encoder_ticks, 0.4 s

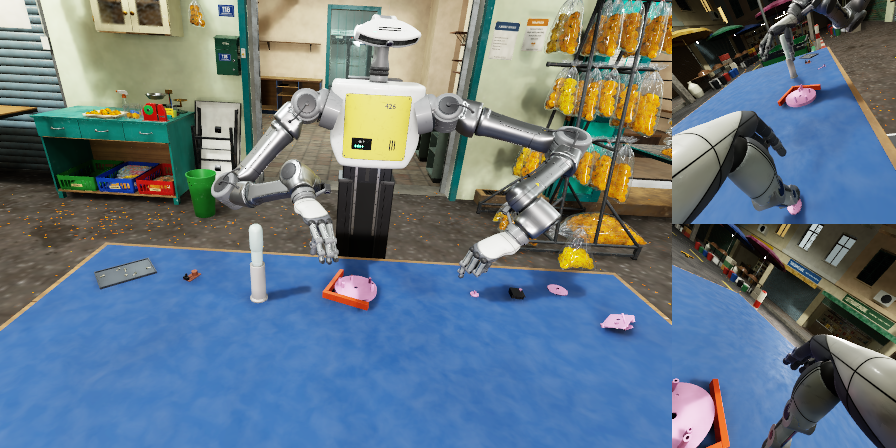R joints 19 43 -39 134 12 -66 42, 563 -146 152, 31 15 -94, 86 39 34, 104, tips 9 -10 133, 25 112 135, 6 113 135, -11 113 131. L joints 38 77 -57 117 107 -42 -28, 491 272 74, -21 -17 -96, -45 89 -6, 29, tips 13 -20 134, 16 -83 136, 7 -47 80, -11 -43 71. Torso joints 716. Base. Camera 1386 -119 628, -90 0 -43, -2 100 5
2262,2537,1602,3568,2182,1300,2530,104,9,-10,133,25,112,135,6,113,135,-11,113,131,2480,2919,1399,3382,3260,1570,1732,29,13,-20,134,16,-83,136,7,-47,80,-11,-43,71,716,0,0,2048

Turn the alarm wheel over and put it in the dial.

2266,2537,1603,3571,2185,1295,2531,104,9,-10,133,25,112,135,7,113,135,-11,113,131,2422,3030,1399,3393,3264,1673,1829,29,14,-19,134,16,-83,136,7,-47,80,-11,-43,71,713,0,0,2048
